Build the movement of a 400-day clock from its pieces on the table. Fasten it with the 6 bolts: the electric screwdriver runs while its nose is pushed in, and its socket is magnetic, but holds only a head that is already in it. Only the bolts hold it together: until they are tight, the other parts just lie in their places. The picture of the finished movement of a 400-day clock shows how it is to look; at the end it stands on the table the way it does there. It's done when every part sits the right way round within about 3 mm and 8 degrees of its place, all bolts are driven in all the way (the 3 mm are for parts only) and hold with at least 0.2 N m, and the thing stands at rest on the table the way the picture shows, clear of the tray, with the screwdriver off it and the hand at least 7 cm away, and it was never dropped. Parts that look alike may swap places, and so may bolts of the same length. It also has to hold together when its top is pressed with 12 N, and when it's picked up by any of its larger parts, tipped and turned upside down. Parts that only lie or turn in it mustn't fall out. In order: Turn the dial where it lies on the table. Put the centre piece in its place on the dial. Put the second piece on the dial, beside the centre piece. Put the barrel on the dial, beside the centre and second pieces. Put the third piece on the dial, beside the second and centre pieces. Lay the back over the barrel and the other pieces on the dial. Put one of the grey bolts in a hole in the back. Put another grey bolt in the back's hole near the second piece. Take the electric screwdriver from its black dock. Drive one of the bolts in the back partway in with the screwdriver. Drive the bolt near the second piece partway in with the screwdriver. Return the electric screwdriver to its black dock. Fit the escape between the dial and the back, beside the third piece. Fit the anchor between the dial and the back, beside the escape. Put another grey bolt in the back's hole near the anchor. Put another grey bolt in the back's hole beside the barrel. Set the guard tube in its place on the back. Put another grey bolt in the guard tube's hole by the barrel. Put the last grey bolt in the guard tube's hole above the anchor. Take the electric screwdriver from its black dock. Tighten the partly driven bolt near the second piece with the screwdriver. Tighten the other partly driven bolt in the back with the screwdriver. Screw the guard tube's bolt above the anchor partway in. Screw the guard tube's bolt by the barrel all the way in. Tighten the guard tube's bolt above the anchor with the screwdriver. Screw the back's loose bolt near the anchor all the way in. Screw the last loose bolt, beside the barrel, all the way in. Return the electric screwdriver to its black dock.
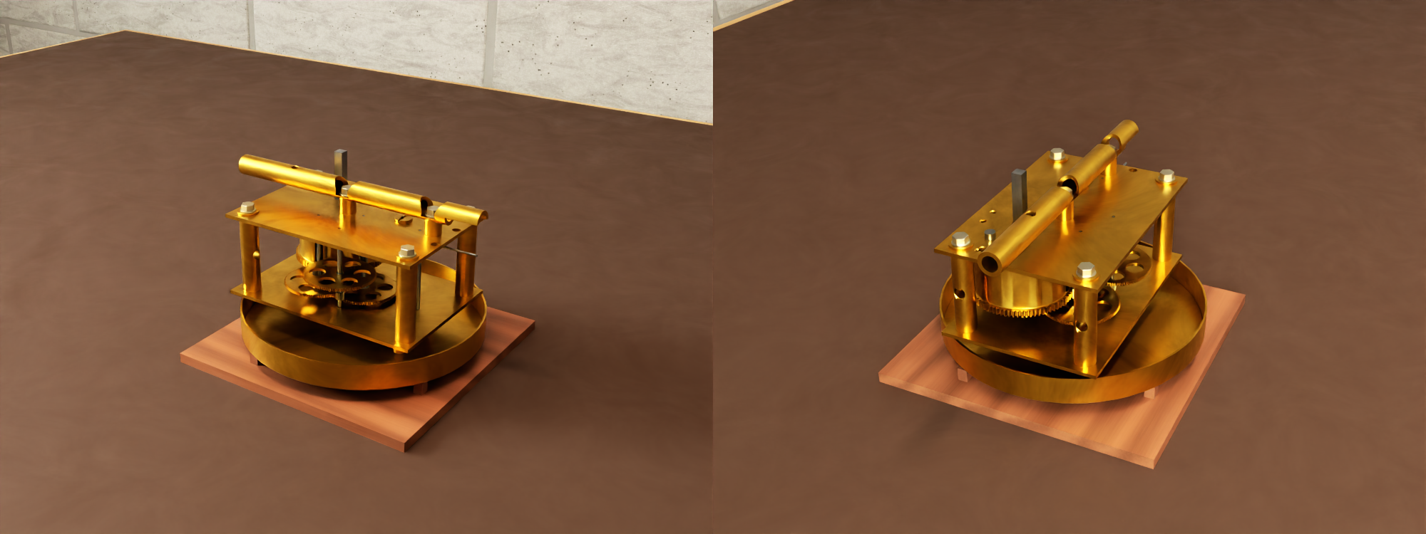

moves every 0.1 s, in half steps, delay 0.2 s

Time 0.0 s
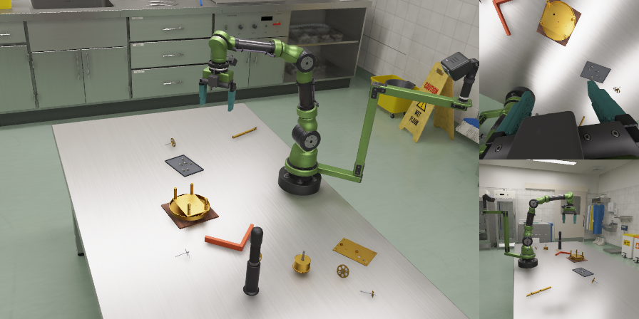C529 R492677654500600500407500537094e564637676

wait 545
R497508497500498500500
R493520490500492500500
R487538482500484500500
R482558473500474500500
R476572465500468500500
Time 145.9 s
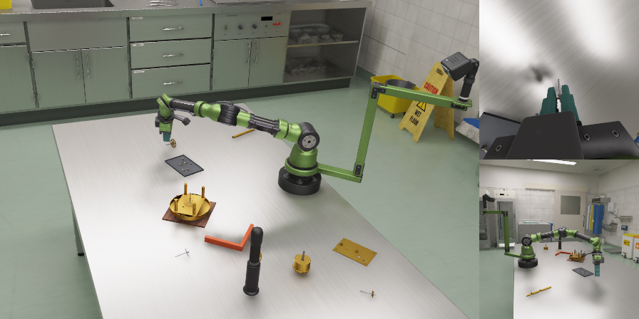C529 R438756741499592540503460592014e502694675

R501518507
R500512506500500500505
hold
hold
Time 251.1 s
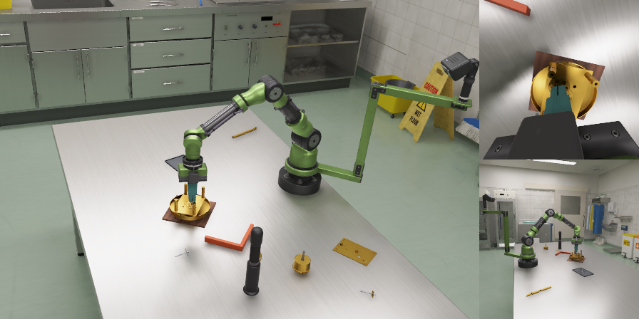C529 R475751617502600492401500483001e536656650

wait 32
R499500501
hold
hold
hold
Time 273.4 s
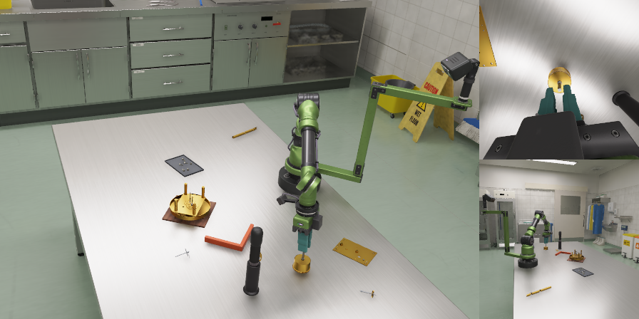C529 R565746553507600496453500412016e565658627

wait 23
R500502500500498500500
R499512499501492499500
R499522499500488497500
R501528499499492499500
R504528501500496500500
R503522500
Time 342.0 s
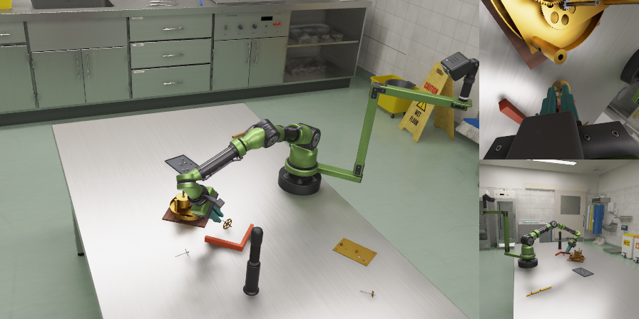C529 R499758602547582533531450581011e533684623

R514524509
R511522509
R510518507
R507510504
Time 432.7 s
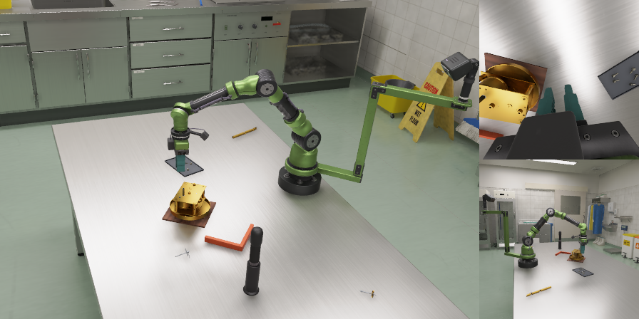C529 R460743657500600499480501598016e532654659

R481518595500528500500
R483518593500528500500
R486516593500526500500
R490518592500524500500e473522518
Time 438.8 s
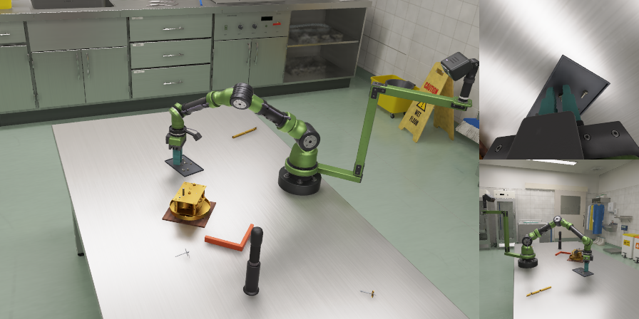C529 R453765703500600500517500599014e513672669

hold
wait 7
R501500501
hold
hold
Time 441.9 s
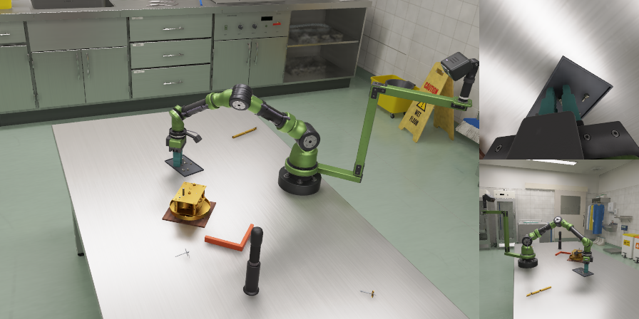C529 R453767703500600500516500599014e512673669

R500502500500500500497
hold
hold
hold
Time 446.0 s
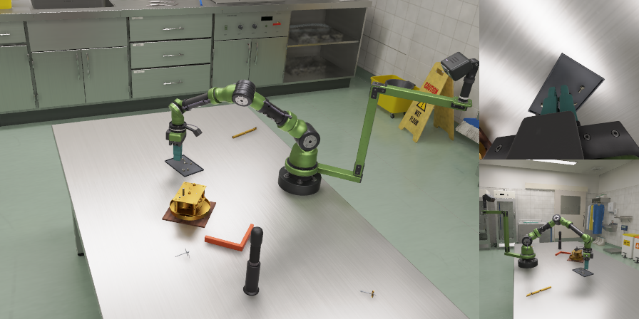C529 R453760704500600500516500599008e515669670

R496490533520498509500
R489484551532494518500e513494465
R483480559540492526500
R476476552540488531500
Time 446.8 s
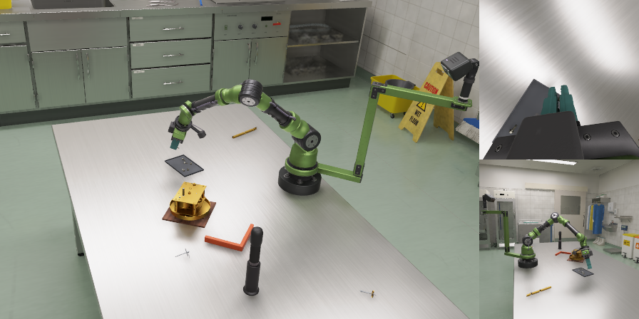C529 R447753719468588535510466594008e520665661

R458474452507468538500
R469476449501472530500
R478478449499476524500e521476561
R480480452497476523500e513488533
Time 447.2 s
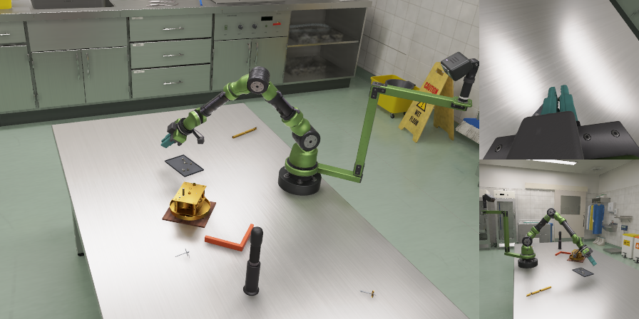C529 R437748711436571530500461592008e527656669

R483482438491472523500e510492513
R492480418487466524500
R505480402482462524500
R516484397479462521500e509494492
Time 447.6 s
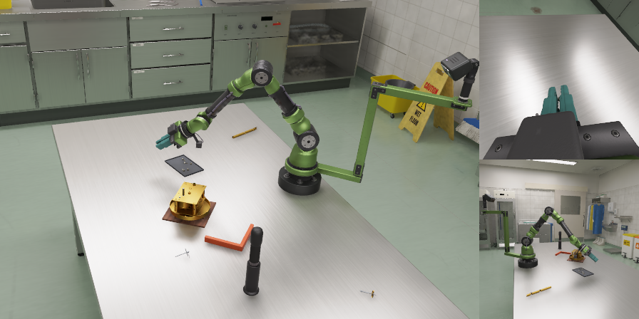C529 R434743698421559513488464592008e530652677

R526486395479462518500e507496482
R533482397479462515500e507496479
R538480403479462513500e507496476
R544480408477464511500e506498475
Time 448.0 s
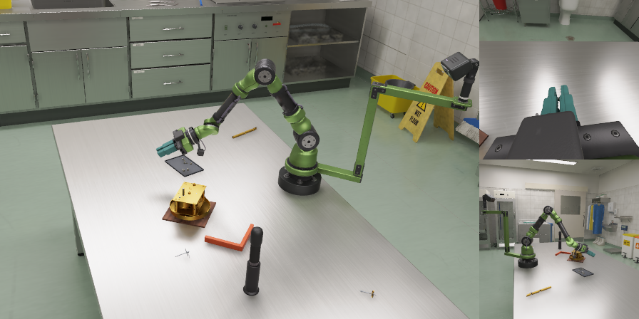C529 R438739676413546481467474591008e532650676

R551484412476466507500e503502472
R557488412477464506500
R561486414477464506500e500500497
R567482417476464504500
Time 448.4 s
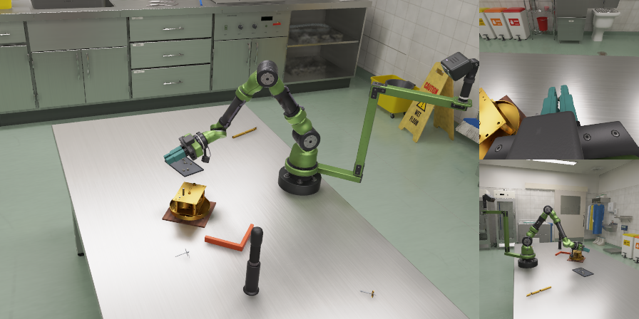C529 R449736655420534451444486582008e534650671

R565490429479468501500
R554506449484476501500e483512491
R535522470490484501500
R514532489
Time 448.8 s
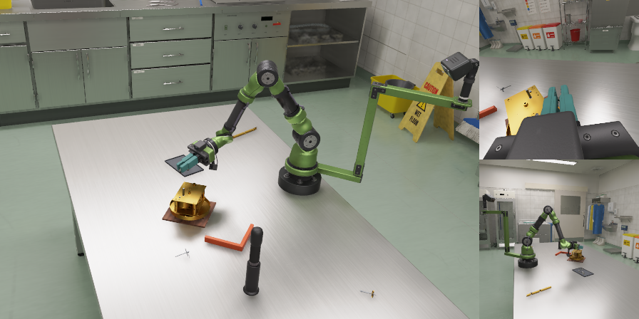C529 R463733639434523429426497567008e534650671

R503528500e476520493
hold
hold
hold
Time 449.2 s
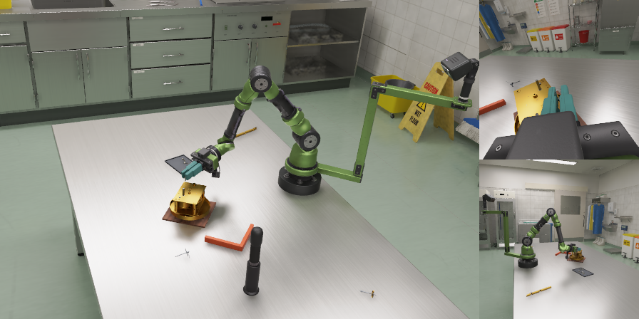C529 R466739637437521425423498564008e528654669

R500500500
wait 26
R500502500
R503504500500498500500
R503506500
R501506499
R501504499
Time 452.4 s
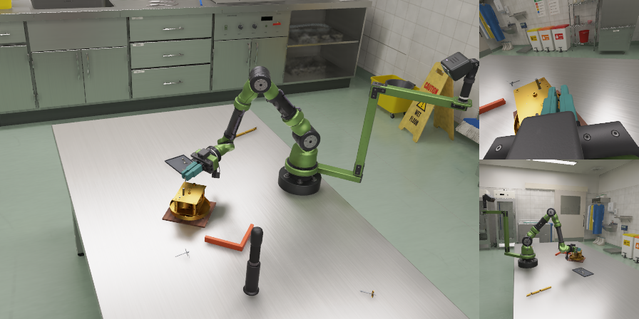C529 R466739637438521424423498563008e528655669

hold
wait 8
R499500501
hold
hold
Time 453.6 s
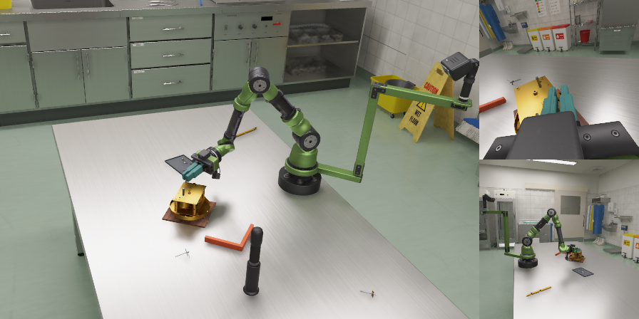C529 R466740636438521424422498563008e527655668

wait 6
R499502501
hold
R500502500
hold
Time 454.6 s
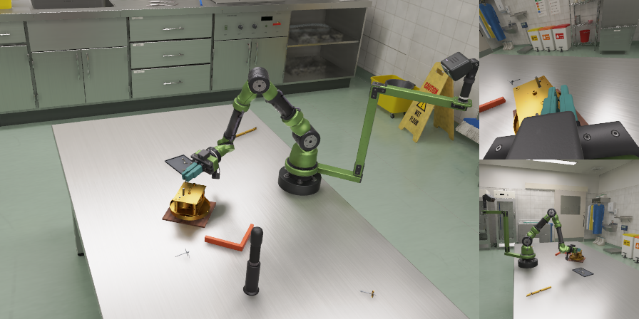C529 R466740637438521424422498563008e527656669

R500502500
R500502500
R500502500
hold
hold
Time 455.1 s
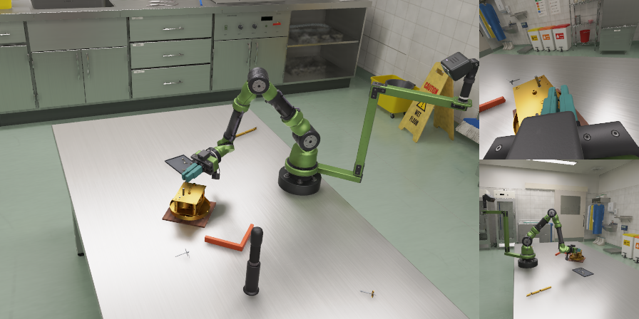C529 R466741637438520424422498563008e527656669

R500502500
hold
hold
hold
hold
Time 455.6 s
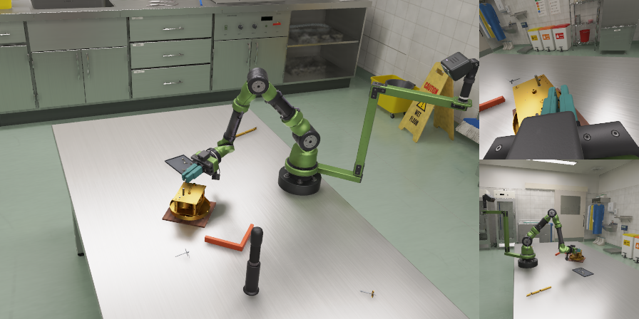C529 R466741637438521424422498563008e526656669

hold
hold
Re498496535
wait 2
R500502500
R500504500
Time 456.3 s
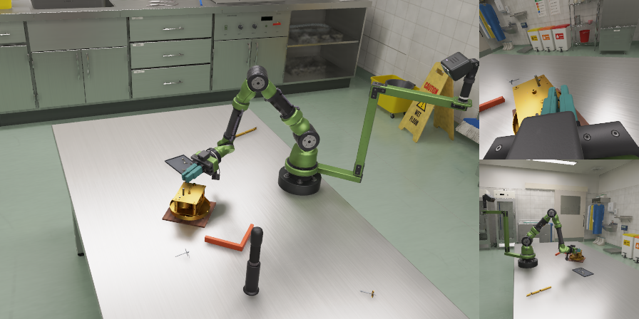C529 R466741637438520424422498563008e526656673

hold
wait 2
R500502500
hold
R500502500
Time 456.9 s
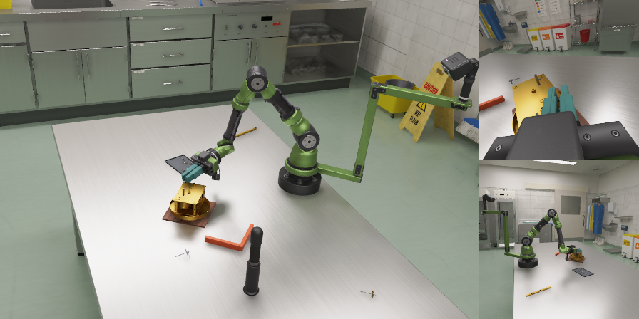C529 R466742637438521424422498563008e526656673

hold
hold
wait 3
Re500498517
hold
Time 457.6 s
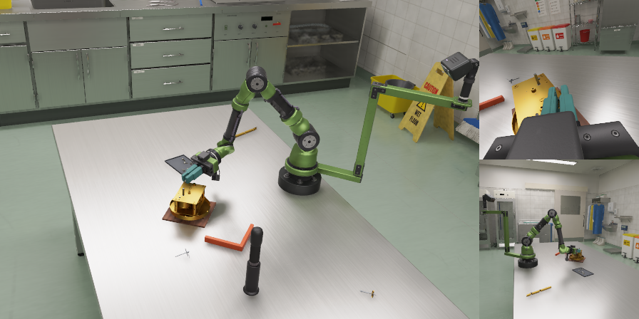C529 R466742637438521424422498563008e525656673

hold
R500502500
hold
R500502500
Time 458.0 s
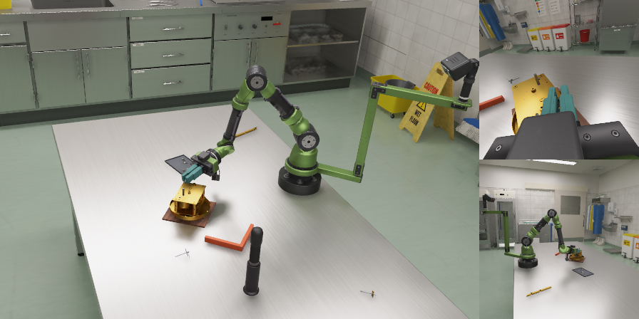C529 R466742637438521424422498563008e525656675

R500502500
hold
hold
hold
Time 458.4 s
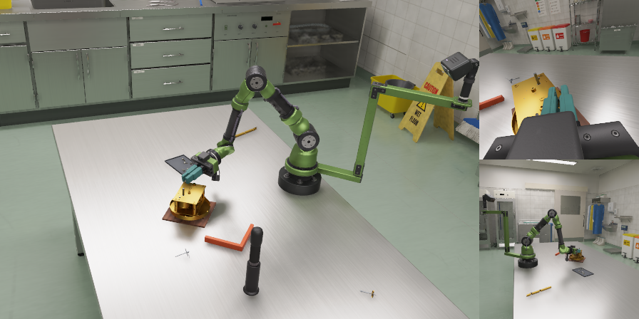C529 R466743637438520424422498563008e525657675

hold
Re500500508
hold
R500500500500500500508
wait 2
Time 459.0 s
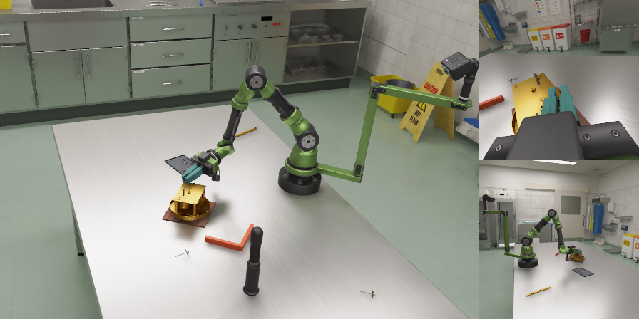C529 R466743637438520424422498563008e525657676

hold
hold
R500500500
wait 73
R501496501
R503486506
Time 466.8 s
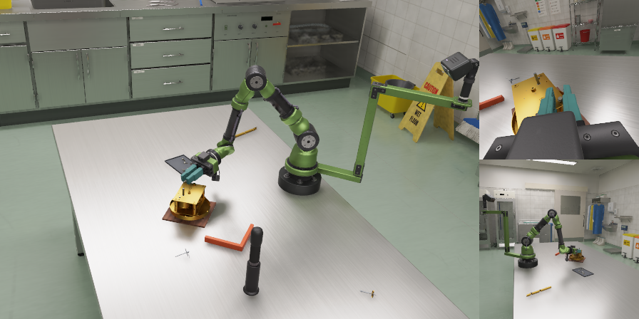C529 R466743637438520424422498563016e525657676

R504476510e523482492
R506472511e527478482
R499474518503504497500e530478479
R476484538509516494500e527482473
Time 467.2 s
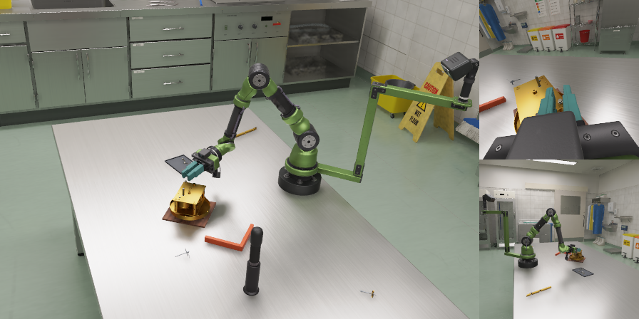C529 R467739638438521424422498563016e527654676

R453494558514526494500e521488473
R440500573517532494500
R439504583520536492500
R445506589520536489500
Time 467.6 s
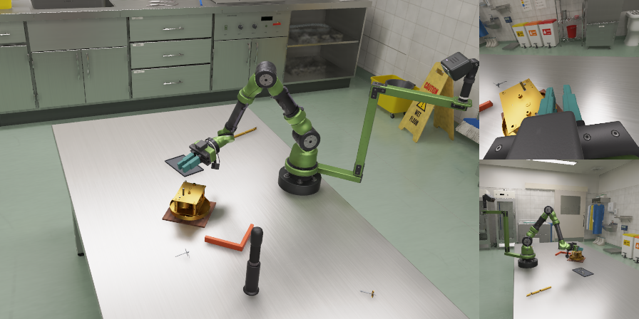C529 R460736648429528435432496573016e533651670

R453510592520536489500
R460512596520538489500
R466512599520538486503
R470512603518538484500
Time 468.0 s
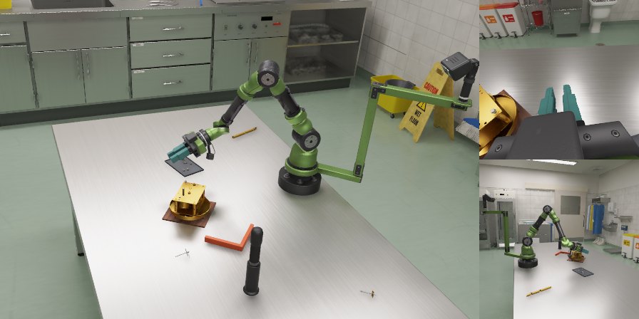C529 R449738667418542461453489587016e535649669

R476512606518540484500
R484510609517540483500
R491508607516540482503
R498510606514540480497
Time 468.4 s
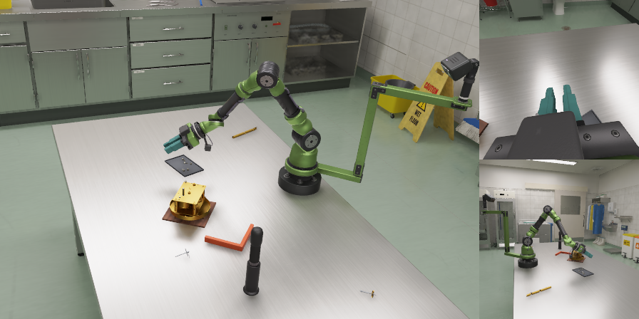C529 R443740690417555492478480595019e534650668

R507512606513542479500
R517514605509544477500
R527516600507546476500
R534512599506548475500
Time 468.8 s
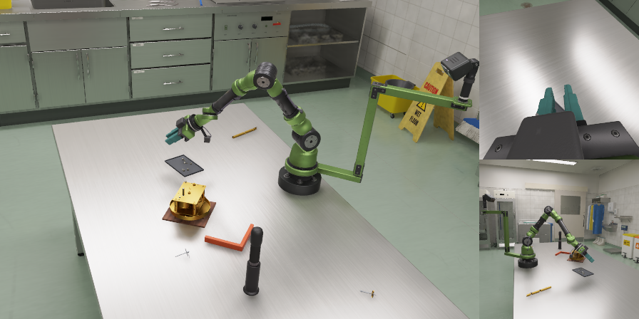C529 R443743713429566522504472596017e532651669

R541510589500550472500e490504544
R549510572494550472500e483514517
R551518545487548470500
R548520526480546472503
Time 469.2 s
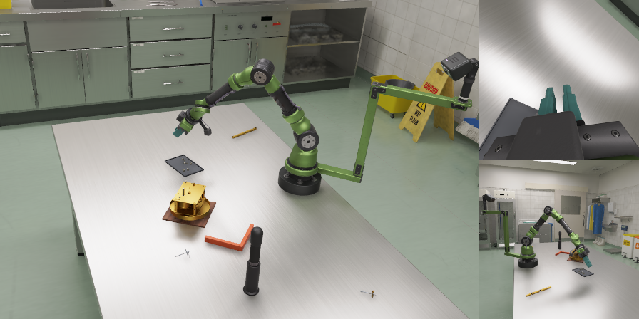C529 R451745734456577545532467589016e530652679

R540522500473544476500e469528491
R527520473466540480500e469530489
R510516451460534483497e470528496
R495514426455528489500e473528499
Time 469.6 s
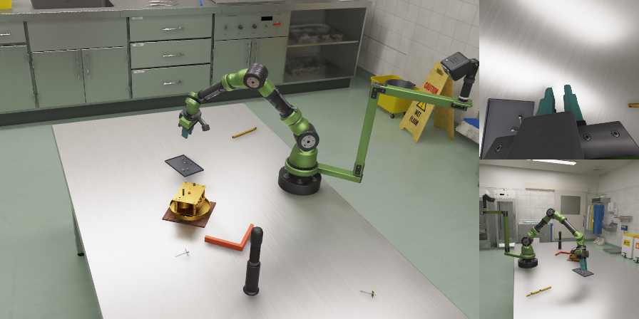C529 R460749737487591540554472579019e525656680

R483518415453522493500e473528499
R476524416459516496500e473530496
R480528438470510498500e476530493
R490532470484504501500e480526489
